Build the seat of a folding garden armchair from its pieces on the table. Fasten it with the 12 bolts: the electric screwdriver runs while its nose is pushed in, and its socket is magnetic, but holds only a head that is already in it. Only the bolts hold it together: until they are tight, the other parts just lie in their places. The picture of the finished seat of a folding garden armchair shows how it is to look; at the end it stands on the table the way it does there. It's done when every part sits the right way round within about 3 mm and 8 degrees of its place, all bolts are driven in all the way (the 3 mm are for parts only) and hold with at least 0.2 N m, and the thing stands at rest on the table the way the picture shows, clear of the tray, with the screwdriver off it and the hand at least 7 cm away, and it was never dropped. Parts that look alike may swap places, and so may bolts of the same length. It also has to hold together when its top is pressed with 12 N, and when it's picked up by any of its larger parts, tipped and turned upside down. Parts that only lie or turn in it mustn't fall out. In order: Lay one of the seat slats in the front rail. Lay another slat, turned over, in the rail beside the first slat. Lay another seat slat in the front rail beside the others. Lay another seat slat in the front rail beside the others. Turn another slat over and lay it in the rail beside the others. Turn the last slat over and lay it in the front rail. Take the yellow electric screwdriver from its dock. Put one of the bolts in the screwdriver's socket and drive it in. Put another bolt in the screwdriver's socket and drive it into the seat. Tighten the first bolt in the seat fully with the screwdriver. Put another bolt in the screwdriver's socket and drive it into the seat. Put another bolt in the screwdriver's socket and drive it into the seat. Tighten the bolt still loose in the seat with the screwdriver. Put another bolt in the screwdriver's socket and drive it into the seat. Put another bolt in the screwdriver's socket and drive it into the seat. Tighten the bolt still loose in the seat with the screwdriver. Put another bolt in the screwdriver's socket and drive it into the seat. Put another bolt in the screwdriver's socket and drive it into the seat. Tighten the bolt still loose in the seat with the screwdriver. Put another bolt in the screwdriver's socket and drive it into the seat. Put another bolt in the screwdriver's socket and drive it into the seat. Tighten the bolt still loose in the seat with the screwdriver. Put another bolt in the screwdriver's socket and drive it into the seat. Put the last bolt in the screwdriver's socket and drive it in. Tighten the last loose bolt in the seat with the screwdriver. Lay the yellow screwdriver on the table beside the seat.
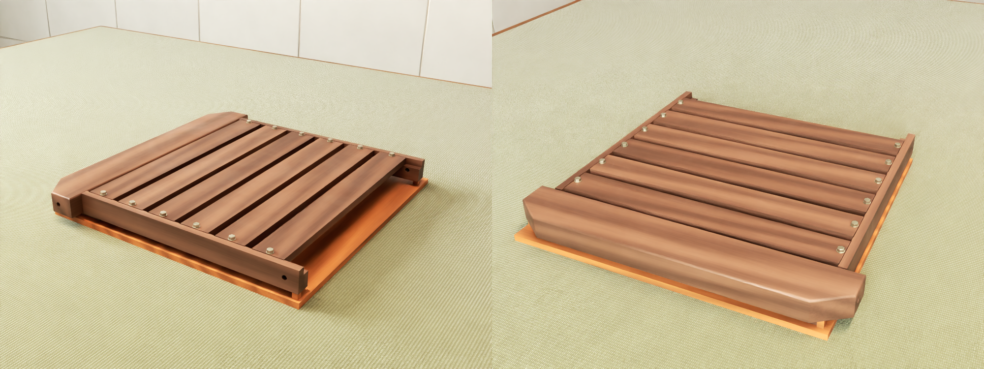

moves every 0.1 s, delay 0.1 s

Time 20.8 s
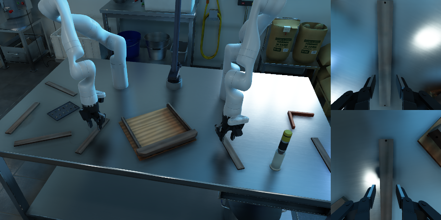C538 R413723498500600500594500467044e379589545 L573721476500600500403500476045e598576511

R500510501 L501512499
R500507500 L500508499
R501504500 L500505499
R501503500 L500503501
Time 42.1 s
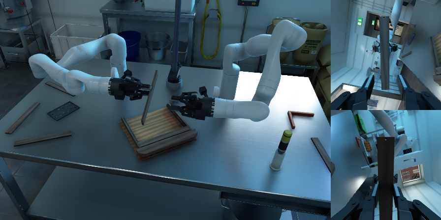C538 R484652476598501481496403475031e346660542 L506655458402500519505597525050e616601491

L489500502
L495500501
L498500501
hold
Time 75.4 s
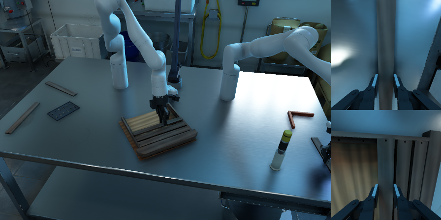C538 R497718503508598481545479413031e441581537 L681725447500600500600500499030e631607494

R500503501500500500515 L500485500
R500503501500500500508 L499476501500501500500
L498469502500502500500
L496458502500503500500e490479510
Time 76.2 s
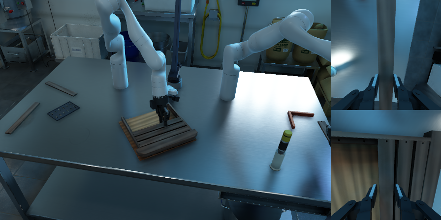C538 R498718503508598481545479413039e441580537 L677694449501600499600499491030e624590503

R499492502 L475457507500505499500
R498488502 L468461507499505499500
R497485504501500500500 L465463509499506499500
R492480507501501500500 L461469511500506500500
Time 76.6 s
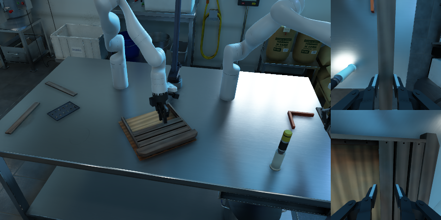C538 R497713505508598481545479413039e439578539 L664677452502600497598497483030e614578512

R484477511501503499500 L457474512500506500500
R471481516502505499500 L454479512500506499500e469478524
R461487518502507499506 L452482511500506499500
R452493514503510500500 L450486509500507499500
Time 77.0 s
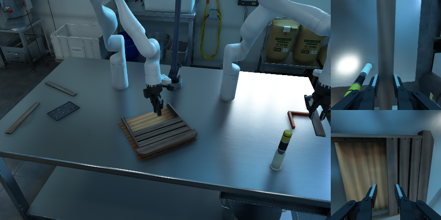C538 R486706511508598482539480410039e429570549 L645667457503600496597496474030e601568523

R450496506504512499500e465492516 L449489508500507499500
R449499496504512499500 L449491508500507499500
R449501489504512499500 L451493509499507499500
R449501489503511500500 L451494508499507499500
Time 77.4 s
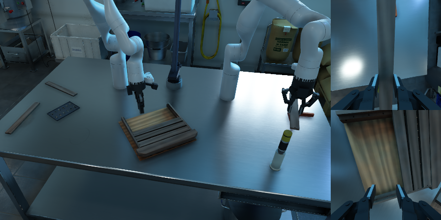C538 R465704510506599485523484404045e415568555 L624663460504600494593494465030e592562534

R448501495503510500500 L447496507499507499500
R448500502503509500500 L446498505500507499500
R446499504502509500500 L448497505500507498500
R448499508502508500500 L448498506500507499500
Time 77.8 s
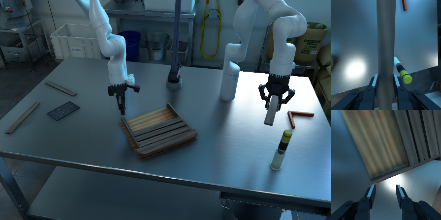C538 R442704510505599488509488401045e403567561 L602662463505600493589492455030e586559542

R449499510502508500500 L448498506499507499500
R451499513502508500500 L449501508499506499500
R451500515502507500500 L449502510499506499500
R452500518502507500500 L449502512499507499500
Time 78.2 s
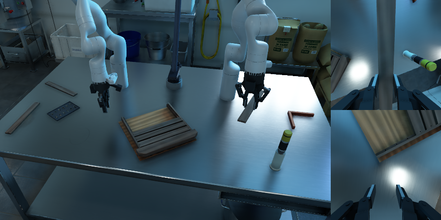C538 R421704515504599490498490400045e393566571 L580662466506599491584490447030e581558547

R452500520502507501500 L449500514500507499500
R452501523502507501500e482499527 L449499514500506499500
R452501524501507500500 L449499514499506499500
R452502526501507500500 L449501515499506499500
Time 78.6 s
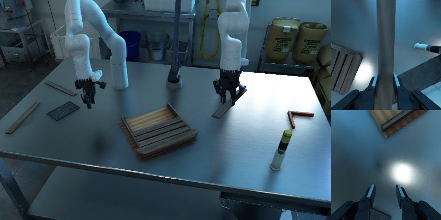C538 R401704524503600492488493401045e385566583 L559662472507599490579488440030e577557550

R454503526502506500500 L449502516500506498500e483502504
R455502526502506501500 L450503518500506498500
R456501527502507501500 L452503521500507499500
R457500530502507501500 L454504524499507499500
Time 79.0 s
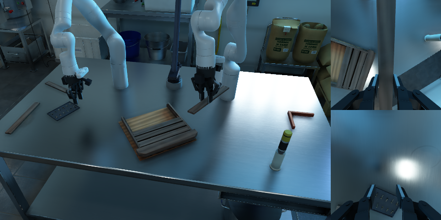C538 R381705535502600494478495403045e380566594 L538663480508599489573486433030e570558551

R459502532502507500500 L453504525499507499500
R465502537501507500500 L454506526499507498500
R471501542501507501500 L457506526500506498500
R476499545502507501500 L457509527500506499500
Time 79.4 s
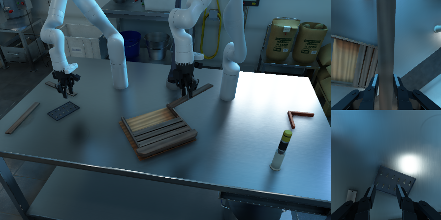C538 R366705551502600495469496405045e378566605 L518666490510599487565484426030e563560552

R480499546502507501500 L456512526500507499500
R483500549502508501500 L454517523500507499500
R484501551502509501500 L454520519500506499500
R484504551502509500500 L457526516499506498500
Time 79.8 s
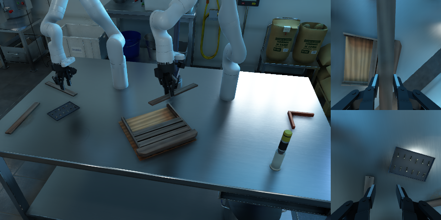C538 R358705572500600498458498409045e383564617 L499672500510598486558483420030e552564551

R481506548502509501500 L462531514499506498500
R479508540502508501500 L467536512500506499500
R478509531502507501500 L472540508500505500500e468520497
R481512519501505500500 L478546506500505499500
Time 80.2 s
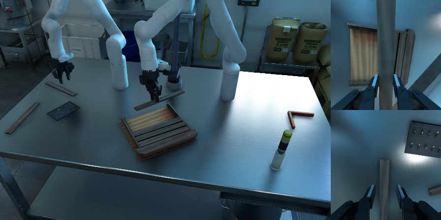C538 R350708589499600500448500415045e382565624 L485687505512598485551481416030e537572549

R488513509 L483549504499505499500
R494511504 L489547503499504500500
R497506501501500501500 L495541502500503500500
R499503500 L499531500500502500500
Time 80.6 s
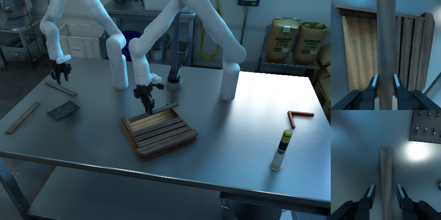C538 R346713592500600501446500416045e377568625 L479707506513598483545479413030e526581547

L500522499
R500500500 L500514499
L501509499
hold
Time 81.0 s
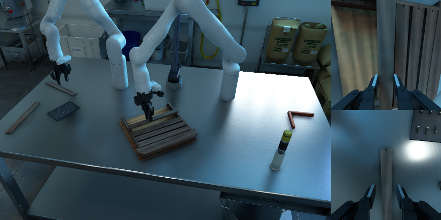C538 R346713591499600501446500416045e377568624 L479714506512598483545479413030e523584546

hold
hold
hold
hold
hold
L500500500
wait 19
R500503500 L500501500
R499506499 L500503500
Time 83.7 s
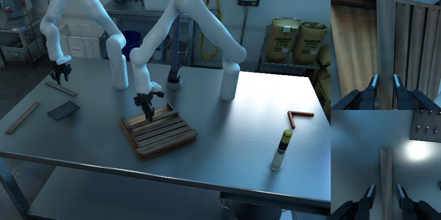C538 R346713592499600501446500416045e377568624 L479714506512598483545479413030e523584546

R497510500 L501504500
R494512501 L501504500
R493515504500499500500 L500503499
R492516506 L500503499
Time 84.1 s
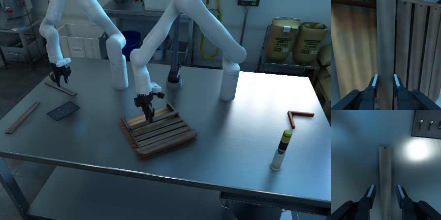C538 R344719592499600501446501416045e372572624 L480716506512598483545479413030e522585545

R493515505499499500500
R496514502 L499500499
R498512500 L498500499
R500509499 L498501499
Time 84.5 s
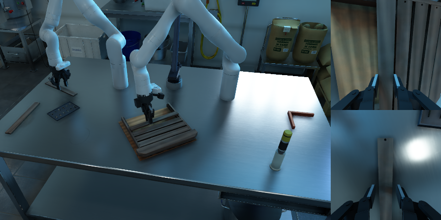C538 R342725593500600500447500415045e366576624 L479716505512598483545479413030e522585545

R499506500
R500504501 L498501499499500501500
L498501499
R500500500500500500482 L499501500499500501500
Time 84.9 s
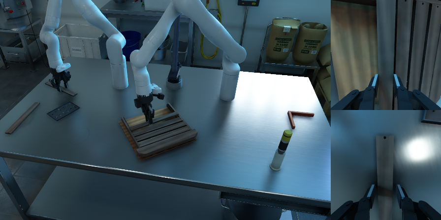C538 R342727593500600500447500415045e365577623 L479717505512598482545479413030e522585545

L499501499
L499501499500501501500
L498501499500501501500
L498501500
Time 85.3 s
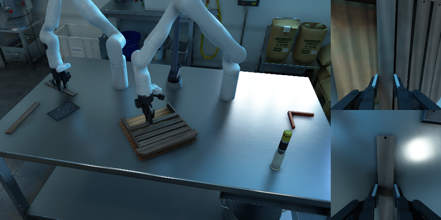C538 R342727593500600500447500415031e365577623 L480717505510598482544479413030e523585545

R500500500500500500494
hold
R500500500500500500490
hold
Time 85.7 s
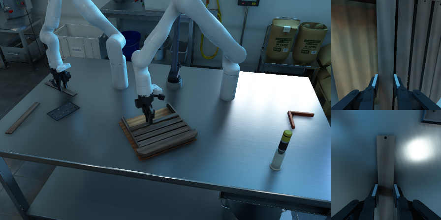C538 R342727593500600500447500415031e365577623 L480717505510598482545479413030e522585545

hold
hold
hold
hold
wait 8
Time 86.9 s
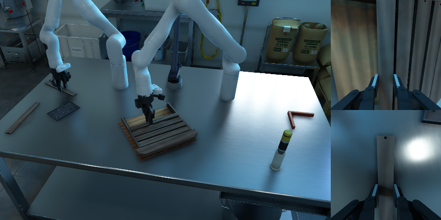C538 R342727593500600500447500415031e365577623 L480717505510598482545479413030e522585545

hold
hold
hold
hold
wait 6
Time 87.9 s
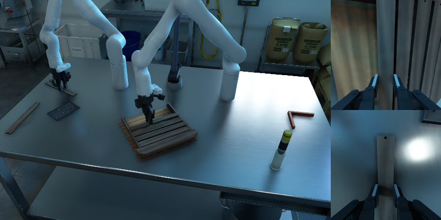C538 R342727593500600500447500415031e365577623 L480717505510598482545479413030e522585545

hold
hold
hold
hold
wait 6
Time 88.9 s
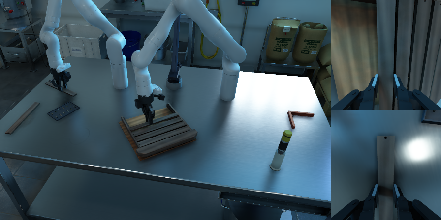C538 R342727593500600500447500415031e365577623 L480717505510598482544479413030e522585545

hold
hold
hold
hold
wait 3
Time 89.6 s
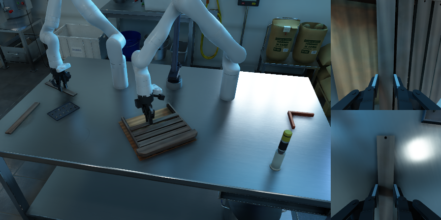C538 R342727593500600500447500415031e365577623 L480717505510598482545479413030e522585545

hold
hold
hold
hold
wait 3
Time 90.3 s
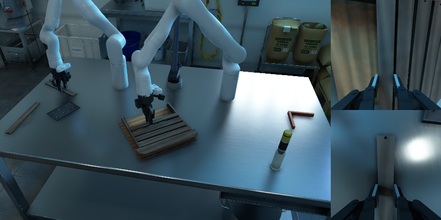C538 R342727593500600500447500415031e365576623 L480717505510598482545479413030e522585545

hold
hold
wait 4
R500499500 L498500501
R500496500
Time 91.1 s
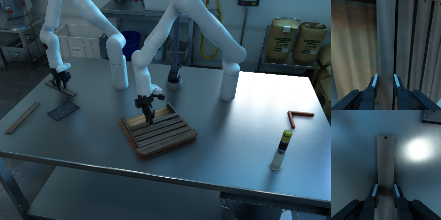C538 R342727593500600500447500415031e365576623 L479717505510598482545479413030e522585545

R500492499 L497500502
R500488499 L497500501500500500515
R501480499500501499500 L497500501500501501508
R503472497500503498500
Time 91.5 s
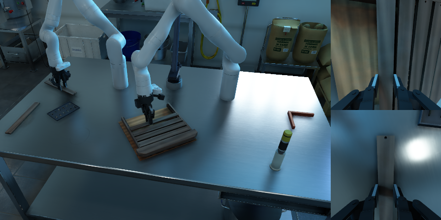C538 R342723593500600500447500415031e369574625 L479717506510598482545479413030e522585546

R509466489500507496500e522487507
R517465481499512492500 L501500500500500499500
R522468475499516490500 L501499500
R525475473500517490500 L500497501
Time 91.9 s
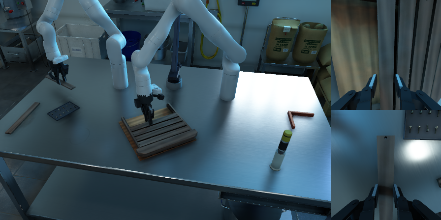C538 R347708588506600499436503423031e378568626 L479717506510598482545479413038e522585546

R525482472501516490500 L500494501
R524485472501516489500 L499492502
R523488471501516489500 L499489502
R523489471501516489500 L499486503
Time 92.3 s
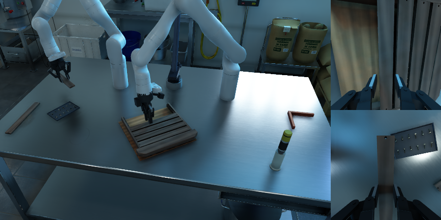C538 R357700576520598497421515441031e379567620 L479715506510598482544479413038e523583547

R524490473502516489500 L500481502501501503500
R524490474503515489500 L500477502502503506500
R524490474504515489500 L502472496503505510500
R523491474504515490500 L503471491504507513512
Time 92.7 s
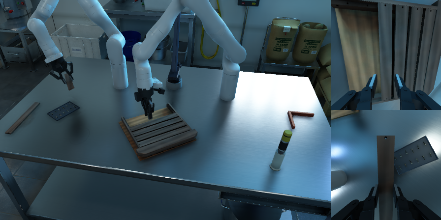C538 R367696565534594495413529461031e376567614 L478706507503598483543483411038e533576546

R523492475504515490500 L505472486505507515500
R522491475504515489500 L506475485505508516500
R521490477505514489500 L507478485504508516500
R521491479505513490500 L508480485504507516500e550490475
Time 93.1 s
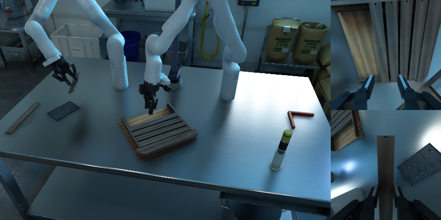C538 R377692554546588492412544483031e374569608 L481695502481598489535497406050e553568539

R520492480506512490500 L507481486503507515500
R519492480506512490500 L506481486503506515500e548498474
R519492480506512490500 L505482488503506515500
R518492479506512490500 L506482487503506516500
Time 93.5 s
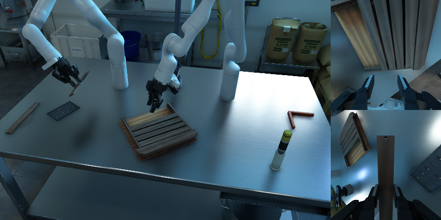C538 R386688545557582491418557503031e371570603 L483687496460592496525506403050e572566529

R519491479507511490500 L505483488502507516500
R519490479508511490500 L506483487502507516500
R520490479508512489500 L506481486502507517500
R520491479509512488500 L507481484501506518500
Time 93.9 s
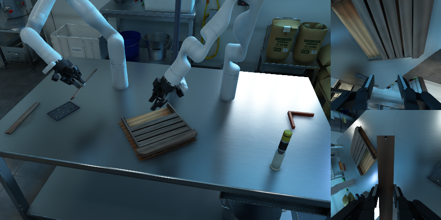C538 R394684536566574489429567524031e369572597 L486679491441581502513512402050e592570518

R521491479509512488500 L506481485501506519500
R521491478510511488500e491509487 L506481486501506519500
R521491477510511489500 L507481485501506519500
R521491476511510488500 L507481486500506519500
